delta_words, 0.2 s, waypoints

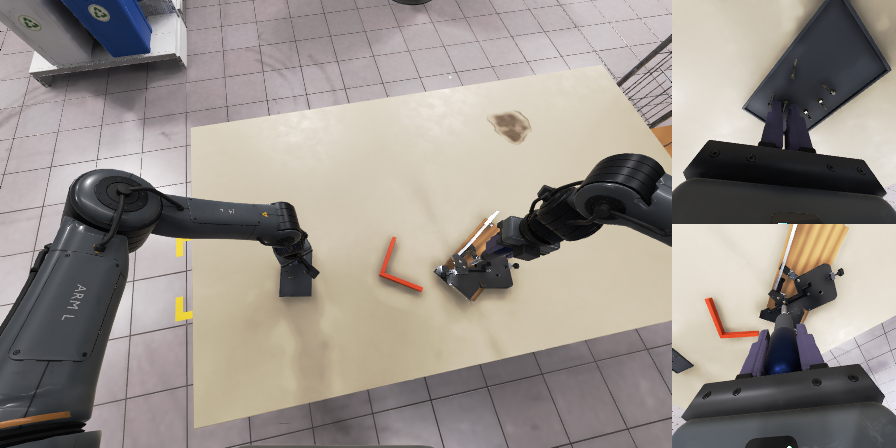R 382 623 179, 1 100 1, 97 -1 -26, 35. L -121 840 213, -3 100 4, -86 0 -52, 10. Base. Head 0 69. Camera 856, 0 93 36, 100 0 0

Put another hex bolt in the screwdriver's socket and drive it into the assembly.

R up 1 close 35 L down 3 tipaway 0 close 3 E500500
